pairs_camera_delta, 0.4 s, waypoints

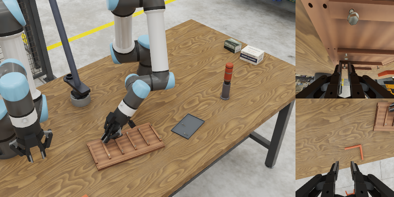R -362 180 1129, 3 78 62, 91 -28 31, 30. L -183 171 1542, -57 78 27, 45 57 -68, 14. Camera 1140, -2 -78 -63

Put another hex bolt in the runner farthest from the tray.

R: position x=+0 y=+0 z=+0 | L: position x=+8 y=-31 z=-23 rotation rx=-0.6 ry=+3.8 rz=-0.9
